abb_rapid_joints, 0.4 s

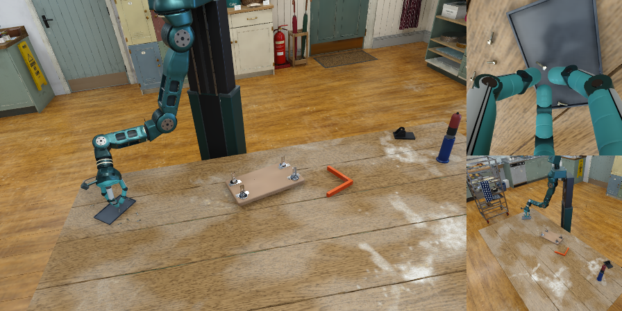R joints 38 16 78 50 -82 102, 478 -175 42, 15 12 -98, -78 -60 -19, 11, tips 0 -13 152, 12 7 152, -12 7 152. Torso joints 715. Base. Camera 1107 736 870, -72 -40 -56, -41 90 -11
MoveAbsJ [38.3,16.4,77.6,49.5,-82.0,102.0], vmax, fine, tool0;
g_MoveTo 11.3;
Set_thumb [0.0,-13.4,152.1];
Set_index [12.2,7.1,152.5];
Set_middle [-12.4,7.2,152.3];
Set_torso [714.8];
Set_base [0.0,0.0,0.0];

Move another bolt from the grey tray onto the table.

MoveAbsJ [39.1,16.2,76.6,51.0,-82.1,99.9], vmax, fine, tool0;
g_MoveTo 11.8;
Set_thumb [0.0,-13.7,151.9];
Set_index [11.4,6.9,152.2];
Set_middle [-11.7,7.1,151.9];
